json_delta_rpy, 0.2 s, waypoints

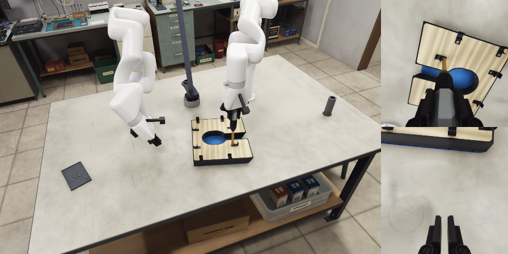R 365 -297 106, 8 45 -89, 98 -19 0, 8. L 465 47 231, -1 0 -100, 0 -100 0, 29. Camera 1276 -384 923, -74 21 -64, 32 95 -6

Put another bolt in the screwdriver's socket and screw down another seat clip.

{"right": {"position": {"x": -0.1, "y": 0.0, "z": 0.1}, "grip": 0.10}, "left": {"position": {"x": 0.0, "y": 0.0, "z": -0.9}, "rotation": {"roll": -0.1, "pitch": 0.1, "yaw": 0.0}, "grip": 0.01}}
